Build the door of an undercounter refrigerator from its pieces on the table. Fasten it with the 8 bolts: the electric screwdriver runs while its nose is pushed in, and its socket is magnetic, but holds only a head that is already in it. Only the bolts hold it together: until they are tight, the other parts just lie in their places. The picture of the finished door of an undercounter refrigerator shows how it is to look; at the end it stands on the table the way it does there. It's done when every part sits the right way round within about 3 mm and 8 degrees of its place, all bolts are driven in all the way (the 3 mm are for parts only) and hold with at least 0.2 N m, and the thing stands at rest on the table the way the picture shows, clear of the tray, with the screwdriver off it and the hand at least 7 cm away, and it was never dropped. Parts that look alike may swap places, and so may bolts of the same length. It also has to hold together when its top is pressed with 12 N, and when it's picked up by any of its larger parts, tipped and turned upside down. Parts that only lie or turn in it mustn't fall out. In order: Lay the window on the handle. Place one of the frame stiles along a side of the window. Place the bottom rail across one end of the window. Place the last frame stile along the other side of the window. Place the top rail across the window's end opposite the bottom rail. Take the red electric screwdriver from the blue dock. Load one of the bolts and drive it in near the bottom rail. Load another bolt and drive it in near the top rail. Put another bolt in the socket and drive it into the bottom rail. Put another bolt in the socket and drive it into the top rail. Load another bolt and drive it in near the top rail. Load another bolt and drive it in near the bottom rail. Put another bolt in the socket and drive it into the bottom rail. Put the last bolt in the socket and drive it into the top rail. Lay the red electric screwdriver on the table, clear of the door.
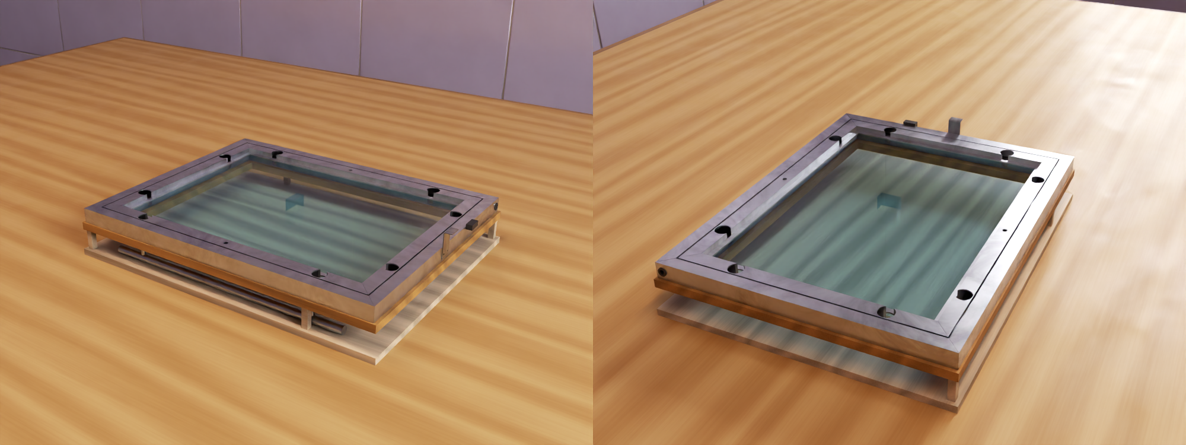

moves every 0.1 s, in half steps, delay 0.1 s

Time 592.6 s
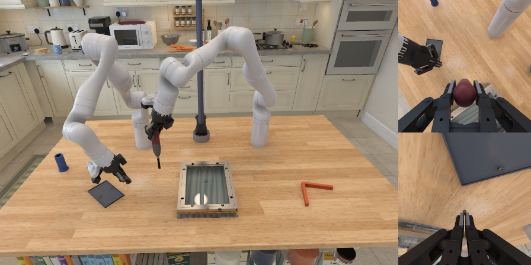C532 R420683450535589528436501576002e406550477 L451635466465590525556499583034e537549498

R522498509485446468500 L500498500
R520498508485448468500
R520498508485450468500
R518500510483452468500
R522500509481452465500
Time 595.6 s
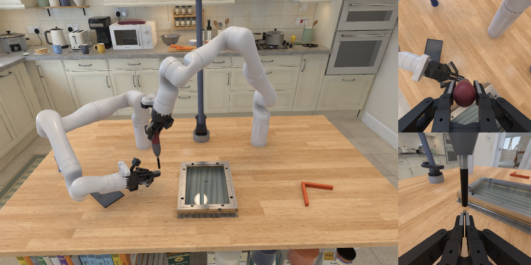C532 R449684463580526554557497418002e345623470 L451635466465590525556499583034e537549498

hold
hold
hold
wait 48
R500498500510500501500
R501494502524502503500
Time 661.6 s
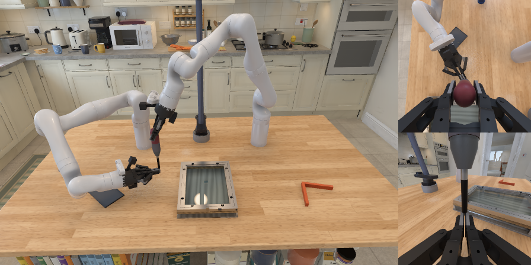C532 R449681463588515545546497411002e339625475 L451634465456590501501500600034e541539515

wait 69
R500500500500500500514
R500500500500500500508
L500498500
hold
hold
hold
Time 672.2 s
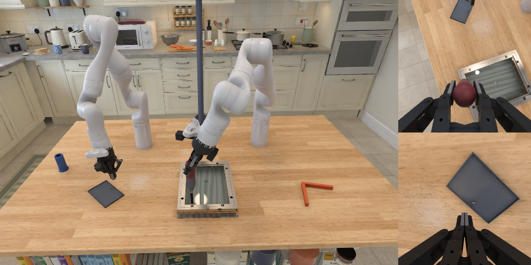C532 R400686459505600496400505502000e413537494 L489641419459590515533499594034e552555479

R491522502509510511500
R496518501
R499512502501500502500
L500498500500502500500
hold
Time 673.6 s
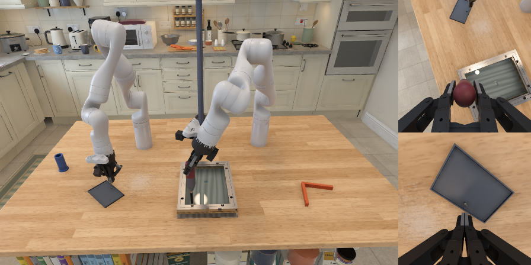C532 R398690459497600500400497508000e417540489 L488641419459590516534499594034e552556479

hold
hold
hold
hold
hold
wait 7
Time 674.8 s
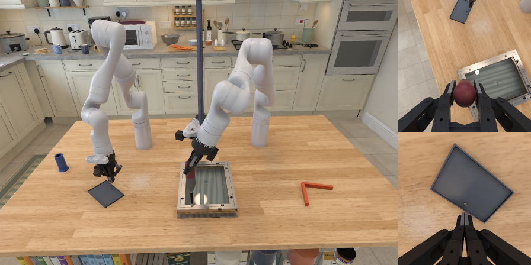C532 R398690459497600500400497508000e417540489 L488641419459590516534499594034e552556479

hold
hold
hold
hold
hold
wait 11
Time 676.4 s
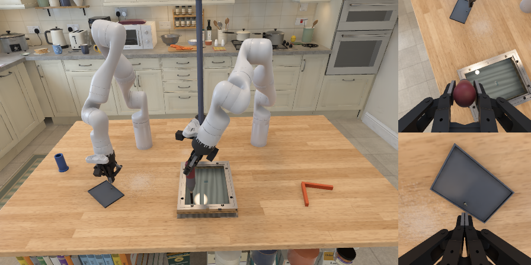C532 R398690459497600500400497508000e417540489 L488641419459590516534499594034e552556479

hold
hold
hold
hold
hold
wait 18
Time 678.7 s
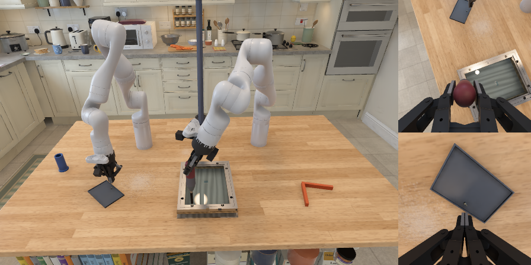C532 R398690459497600500400497508000e417540489 L488641419459590516534499594034e552556479

hold
hold
hold
hold
hold
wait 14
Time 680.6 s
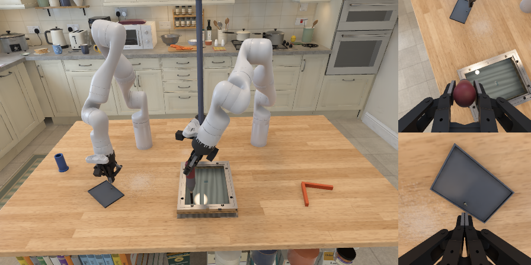C532 R398690459497600500400497508000e417540489 L488641419459590516534499594034e552556479

hold
hold
hold
hold
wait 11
R500506500 L500500500
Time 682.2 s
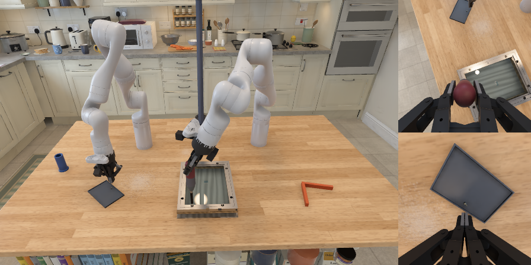C532 R398690459497600500400497508000e417540489 L488641419459590516534499594034e552556479

R498512501 L500504500
R498520501 L500510500
R498520499 L500514500
R499518498 L500512500
R499512496 L500510500
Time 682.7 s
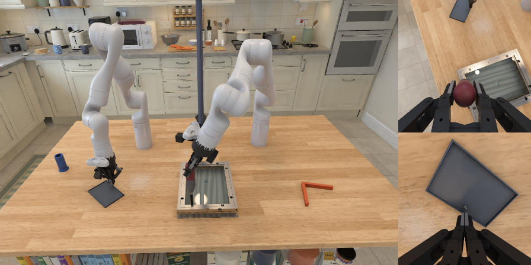C532 R398694459498600501400498508000e415543485 L488644419459590516534499594034e552556478

R498508491 L500508500
R498502487 L502508501
R498500487 L500506500
R496500484
R496500484 L500500500
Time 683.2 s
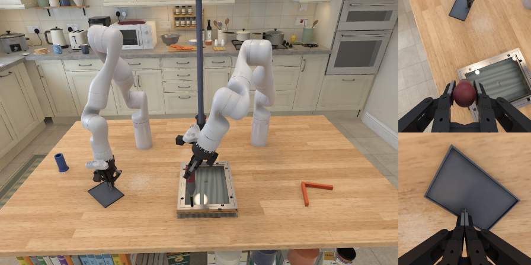C532 R397695456498600500400497508000e415544483 L488646419459590516534499594034e552557478

R498500485
R498500485
R498502485
R498500487
R500500492
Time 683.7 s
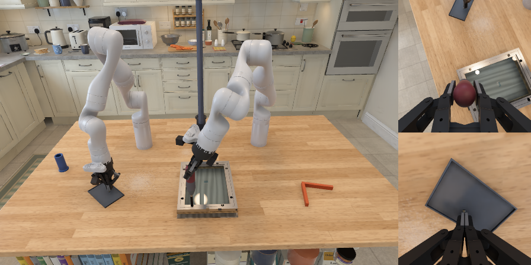C532 R397695452498600501400497509000e415545482 L488647419459590516534499594034e552557478

R500498494
R501498498
R500492500
R499486502500498500503
R499482502500496500500
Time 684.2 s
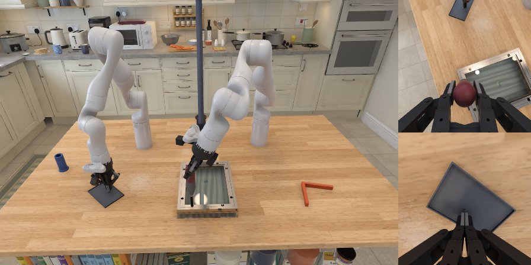C532 R397694451497600501400497508000e416545483 L488646419459590516534499594034e552557478

R498482501500494500500
R498484499500492500500
R496488499500492500500
R496492499500494500500
R498494499500496500500
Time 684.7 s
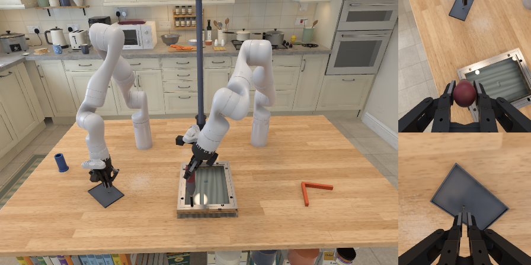C532 R396690451497600500400497502008e416542486 L488646419459590516534499594034e552557478

hold
hold
hold
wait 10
L500502500
L500508500
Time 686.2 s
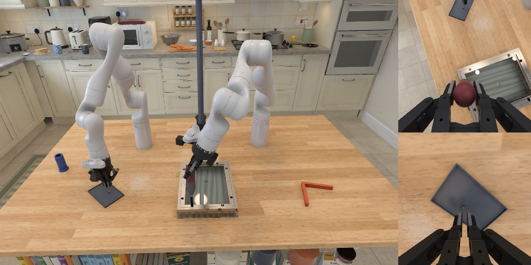C532 R396690451497600500400497501008e416542486 L488647419459590515534499594034e552557478

L500512500
L500512500
L500518500
L502522501
L502520501
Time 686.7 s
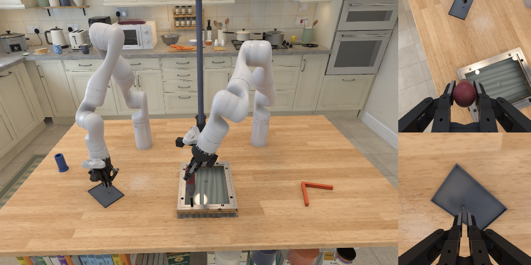C532 R396690451497600500400497501008e416542486 L488648419459590516534499594034e551557477

L501520502
hold
L500522500
hold
hold
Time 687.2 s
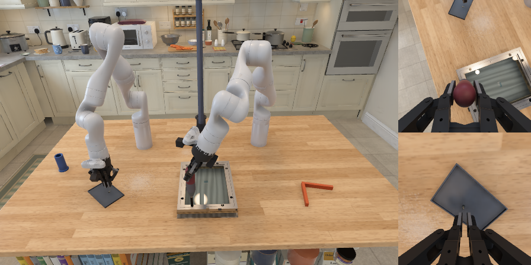C532 R396690451497600500400497501008e416542486 L488649419460590516534499594034e551557477

L502524501
hold
hold
hold
hold
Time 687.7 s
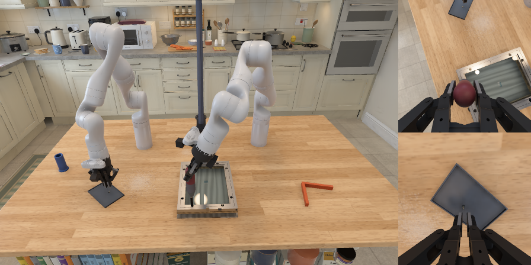C532 R396690451497600500400497501008e416542486 L488649419459590516534499594034e551557477

hold
L502524501
hold
hold
hold
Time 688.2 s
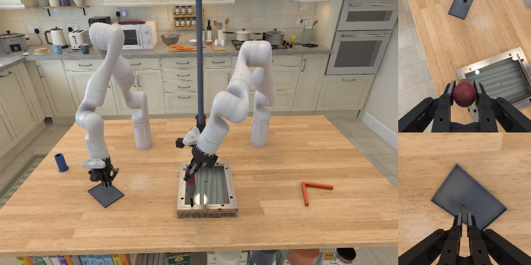C532 R396690451497600500400497501008e416542486 L488649419459590516534499594034e551557477

hold
hold
hold
L500524500
hold
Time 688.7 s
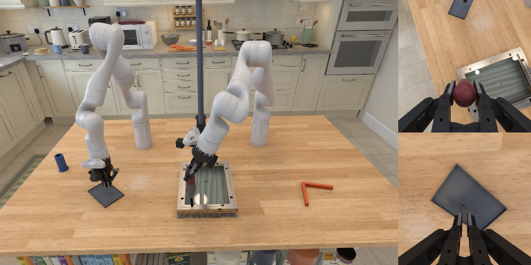C532 R396690451497600500400497501008e416542486 L488649419459590516534499594034e551558477

hold
hold
L502524501
hold
hold
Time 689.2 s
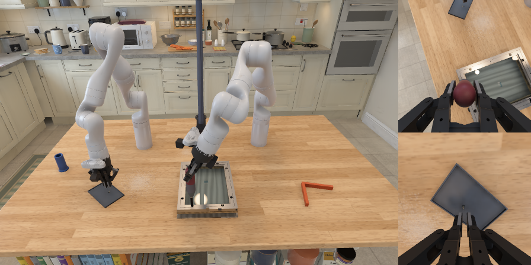C532 R396690451497600500400497501008e416542486 L488649419459590516534499594034e551558477

hold
hold
hold
hold
hold
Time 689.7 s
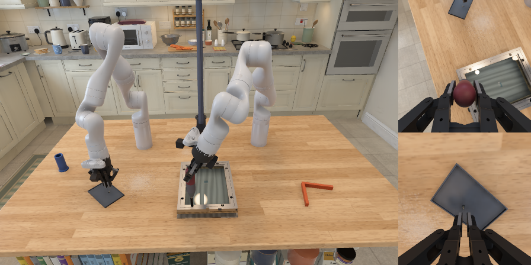C532 R396690451497600500400497501008e416542486 L488649419459590516534499594034e551558477

L502524501
hold
hold
hold
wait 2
Le508502494
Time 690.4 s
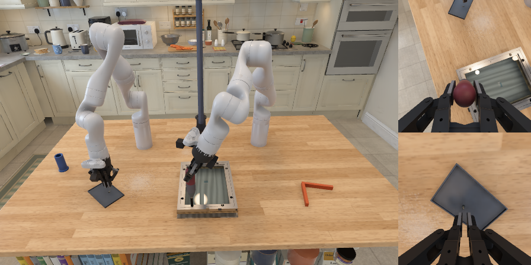C532 R396690451497600500400497501008e416542486 L488649419459590516534499594034e551558477

hold
hold
hold
hold
hold
